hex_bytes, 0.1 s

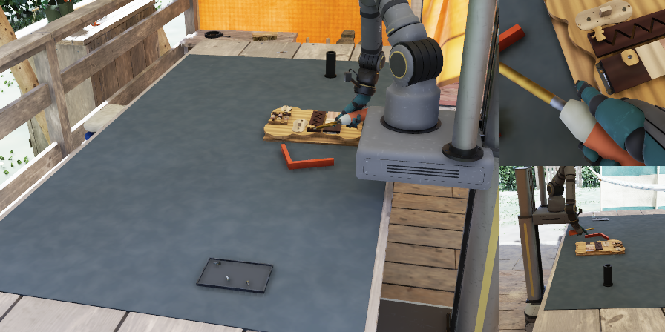R 280 770 1694, -5 66 -75, -33 70 63, 0, tips 58 79 66, 17 26 67, 4 21 56. Base. Camera 831, -2 46 89, 100 4 0

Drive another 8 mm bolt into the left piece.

7E57F77FC7EE8A989EFFF800800800800800800800800800800800800
